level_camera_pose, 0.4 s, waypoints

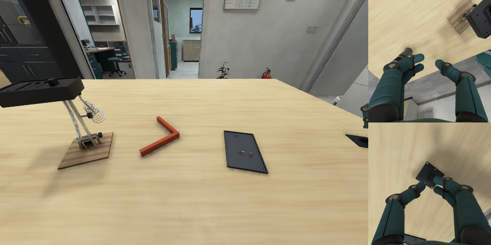R 573 219 286, -1 100 0, 39 0 -92, 15, tips 0 -17 145, 12 15 146, -12 15 147. L -481 10 229, 0 100 0, 87 0 -50, 22, tips 0 20 145, 12 -19 146, -12 -19 147. Base. Head 0 35. Camera 277, 0 58 82, 100 0 0
R643555322499600500539500408015t500500500i500500500m500500500 L380502307500600500587500450022t500500500i500500500m500500500 B500500500 E500500

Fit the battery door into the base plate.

R644559322500600500537500407015t500499500 Li500499500
